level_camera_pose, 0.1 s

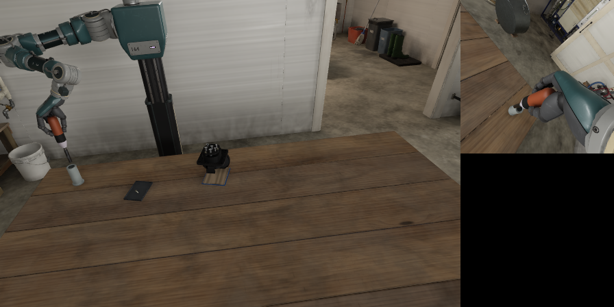R -693 487 942, 0 100 1, -90 0 -43, 26, tips 15 24 124, 23 65 125, 6 65 126, -10 43 56, -22 42 51. Base. Camera 761, -3 56 83, 100 6 0
R327622485500600501410500457026t500500500i500500500m500500500r500500500l500500500 B500500500

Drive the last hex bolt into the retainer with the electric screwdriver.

R329621484500600500418500443011t502532489i498484494m500485494l501499501
